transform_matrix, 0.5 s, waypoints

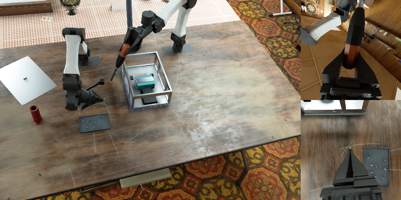R 418 -259 826, 0 57 -82, 99 13 9, 2. L 324 -124 1051, 63 -77 6, 77 62 -16, 34. Camera 1401 -410 2071, -58 25 -78, 29 95 9
right matrix: -0.160 0.987 -0.002 0.418 0.808 0.132 0.574 -0.259 0.567 0.090 -0.819 0.826; gripper: 0.002
left matrix: -0.085 0.769 0.634 0.324 -0.150 0.619 -0.771 -0.124 -0.985 -0.161 0.062 1.051; gripper: 0.034

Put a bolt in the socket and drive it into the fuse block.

right matrix: -0.137 0.990 0.032 0.360 0.629 0.062 0.775 -0.226 0.765 0.126 -0.632 0.856; gripper: 0.000
left matrix: -0.080 0.760 0.645 0.325 -0.165 0.628 -0.760 -0.127 -0.983 -0.167 0.075 1.045; gripper: 0.024
